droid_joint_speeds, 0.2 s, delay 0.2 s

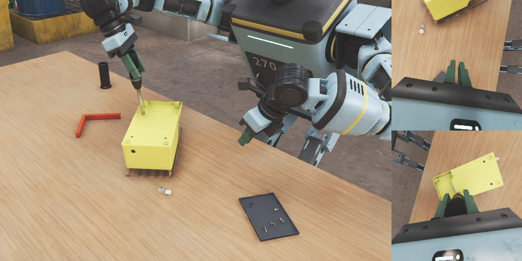R joints 142 30 -101 68 -47 97 97, 562 -167 255, -29 32 -90, 83 55 -7, 32. L joints 100 51 -56 108 -80 84 -36, 500 177 154, 0 -51 -86, -100 0 0, 8. Torso joints 334. Base. Camera 1160 668 656, -61 -61 -51, -71 70 0

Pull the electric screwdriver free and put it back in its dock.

[0.00, 0.00, 0.00, 0.01, 0.00, 0.00, 0.01, 1.00, 0.00, 0.00, 0.00, 0.01, 0.00, 0.00, 0.00, 0.92, 0.000, 0.000, 0.000, 0.00]
